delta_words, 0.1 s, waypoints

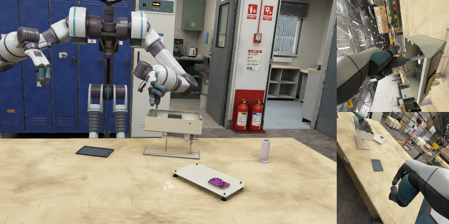R -589 257 1438, 0 100 1, 65 0 -76, 0, tips 24 46 133, 27 70 135, 9 55 93. L 29 265 1393, 86 40 -30, 27 13 95, 0, tips 85 -118 98, 31 -42 86, 7 -46 75. Base. Camera 532, 2 24 97, 100 -6 0

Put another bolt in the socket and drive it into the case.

R away 1t500501500i500499500m500500499 L left 2 away 2 tipaway 0t499501501i500499496m500496497 B501500500
